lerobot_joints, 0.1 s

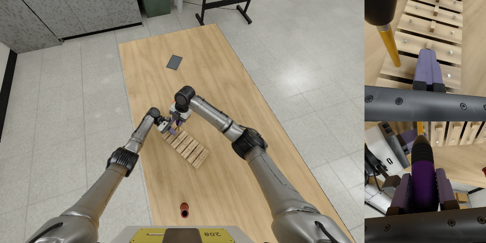R joints 46 9 -59 80 65 -99 92, 474 24 968, -30 21 -93, -56 -83 -1, 32. L joints 31 4 -27 41 77 -98 61, 452 53 822, -53 -73 -43, -81 59 -1, 0. Torso joints 491. Base. Head 0 69. Camera 217 0 1615, 37 0 -93, 0 -100 0
{"right_j1.pos": 45.8, "right_j2.pos": 8.7, "right_j3.pos": -58.6, "right_j4.pos": 79.8, "right_j5.pos": 64.6, "right_j6.pos": -98.5, "right_j7.pos": 92.1, "right_grip.pos": 34, "left_j1.pos": 31.2, "left_j2.pos": 4.0, "left_j3.pos": -27.5, "left_j4.pos": 40.6, "left_j5.pos": 76.7, "left_j6.pos": -98.1, "left_j7.pos": 61.1, "left_grip.pos": 0, "t1.pos": 491.4, "forward.pos": 0.0, "left.pos": 0.0, "turn_left.pos": 0.0, "pan.pos": 0.0, "tilt.pos": 68.5}

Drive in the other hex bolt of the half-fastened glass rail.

{"right_j1.pos": 45.4, "right_j2.pos": 8.9, "right_j3.pos": -58.7, "right_j4.pos": 80.1, "right_j5.pos": 64.3, "right_j6.pos": -98.0, "right_j7.pos": 92.0, "right_grip.pos": 0, "left_j1.pos": 30.8, "left_j2.pos": 4.1, "left_j3.pos": -27.6, "left_j4.pos": 40.8, "left_j5.pos": 76.4, "left_j6.pos": -97.9, "left_j7.pos": 61.2, "left_grip.pos": 0, "t1.pos": 490.8, "forward.pos": -0.1, "left.pos": -0.1, "turn_left.pos": 0.0, "pan.pos": 0.0, "tilt.pos": 68.5}
